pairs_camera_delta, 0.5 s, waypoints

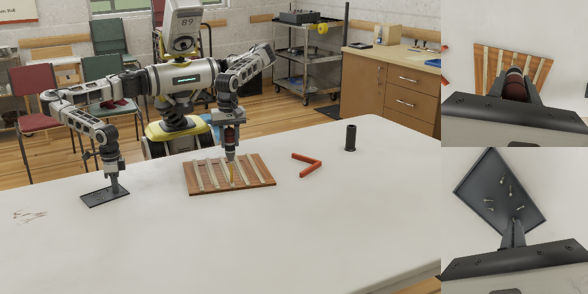R -371 150 1523, 5 92 39, -17 -38 91, 2. L 32 -13 1455, 6 92 39, -99 11 -10, 36. Base. Camera 734, -5 -92 -39

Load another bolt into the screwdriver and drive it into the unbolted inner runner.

R: position x=+0 y=+0 z=+0 rotation rx=+0.0 ry=+0.0 rz=-0.1 grip=-2 | L: position x=+1 y=+4 z=+2 rotation rx=-0.1 ry=+0.0 rz=+0.2 grip=-36 | base forward=+0 left=+0 turn_left=+0.0
